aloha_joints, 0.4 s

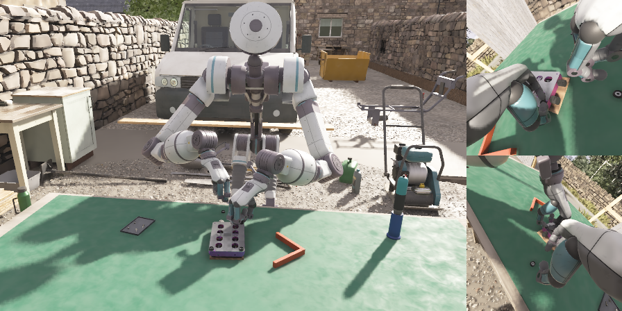R joints 55 37 -37 121 35 -76 21, 656 -88 59, 5 3 -100, 86 50 5, 16, tips 24 33 134, 26 84 135, 9 55 93. L joints 64 20 -37 96 37 -72 2, 783 7 31, 4 -3 -100, -78 62 -5, 2, tips 24 -40 134, 27 -70 136, 9 -54 89. Torso joints 422. Base. Camera 1922 126 689, -94 -12 -33, -13 99 0
[1.109, 0.350, -0.640, 1.684, 0.641, -1.261, 0.027, 0.01, 0.024, -0.040, 0.134, 0.027, -0.070, 0.136, 0.009, -0.054, 0.089, 0.965, 0.642, -0.654, 2.109, 0.611, -1.323, 0.363, 0.14, 0.024, 0.033, 0.134, 0.026, 0.084, 0.135, 0.009, 0.055, 0.093, 0.422, 0.000, 0.000, 0.000]

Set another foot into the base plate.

[1.109, 0.350, -0.640, 1.684, 0.641, -1.261, 0.027, 0.05, 0.024, -0.037, 0.134, 0.027, -0.074, 0.136, 0.009, -0.054, 0.090, 0.965, 0.642, -0.654, 2.109, 0.610, -1.323, 0.363, 0.13, 0.024, 0.033, 0.134, 0.026, 0.084, 0.135, 0.009, 0.055, 0.092, 0.422, 0.000, 0.000, 0.000]
